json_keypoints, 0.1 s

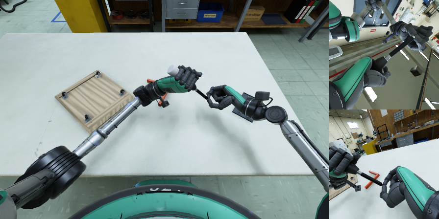R 438 -160 124, 9 83 -54, 100 -5 8, 0, tips 18 41 105, 19 53 107, 6 45 63, -10 43 56, -22 42 51. L 477 -104 260, 60 -63 49, 80 52 -31, 0, tips 35 -64 102, 20 -37 68, 6 -36 68, -9 -32 63, -22 -31 61. Base. Head 0 52. Camera 111 0 562, 54 0 -84, 0 -100 0
{"right": {"points": [428.3, -260.6, 189.7, 428.5, -159.9, 123.5, 448.4, -161.0, 125.1], "thumb": [17.7, 40.6, 105.5], "index": [19.0, 53.2, 107.2], "middle": [6.5, 44.6, 62.9], "ring": [-10.5, 43.4, 56.3], "little": [-21.7, 41.7, 51.0]}, "left": {"points": [405.3, -27.8, 200.9, 485.1, -98.4, 257.0, 469.1, -108.7, 263.2], "thumb": [34.7, -63.7, 102.5], "index": [19.7, -37.4, 67.8], "middle": [5.6, -35.9, 67.9], "ring": [-9.2, -32.2, 63.4], "little": [-21.9, -30.9, 61.1]}, "base": [0.0, 0.0, 0.000], "head": [0.001, 0.908]}

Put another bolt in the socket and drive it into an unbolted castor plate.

{"right": {"points": [428.1, -260.5, 189.7, 428.3, -159.9, 123.5, 448.3, -161.0, 125.1], "thumb": [18.5, 44.9, 103.3], "index": [20.1, 47.8, 104.3], "ring": [-10.7, 43.6, 56.1], "little": [-21.3, 41.7, 50.9]}, "left": {"points": [398.4, -31.8, 205.0, 491.6, -92.5, 251.1, 477.8, -104.5, 259.0], "thumb": [34.5, -65.6, 102.3], "index": [20.0, -45.5, 55.9], "middle": [4.7, -44.9, 60.0], "ring": [-10.4, -42.1, 55.4], "little": [-21.5, -39.3, 48.1]}, "base": [0.0, -0.2, 0.000], "head": [0.003, 0.908]}
